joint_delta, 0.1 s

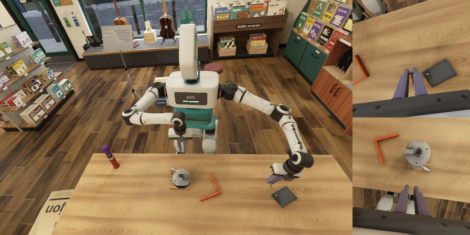R joints 92 18 -81 103 -86 99 79, 392 -25 211, 0 0 -100, 12 -99 0, 16. L joints 67 65 -65 68 93 -94 7, 469 476 105, -7 -23 -97, -13 97 -22, 13. Torso joints 343. Base. Camera 983 137 1038, -71 -21 -67, -19 98 -10

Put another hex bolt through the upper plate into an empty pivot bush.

R500500500501500500500500 L464511537544590526637487 B500500500
